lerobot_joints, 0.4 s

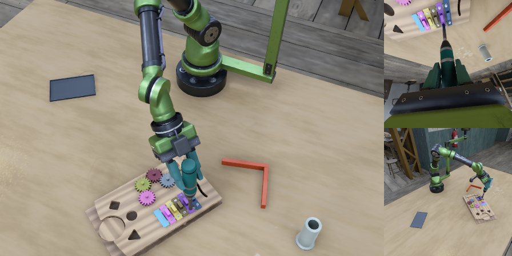R joints 29 32 53 94 -15 47 -52, 485 180 195, 28 48 -83, -84 55 4, 37. Camera 936 397 993, -57 -26 -78, -42 91 0
{"j1.pos": 28.7, "j2.pos": 31.6, "j3.pos": 53.4, "j4.pos": 94.5, "j5.pos": -15.1, "j6.pos": 47.2, "j7.pos": -52.1, "grip.pos": 39}

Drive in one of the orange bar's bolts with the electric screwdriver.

{"j1.pos": 27.2, "j2.pos": 24.0, "j3.pos": 50.1, "j4.pos": 102.7, "j5.pos": -11.2, "j6.pos": 35.6, "j7.pos": -38.6, "grip.pos": 0}
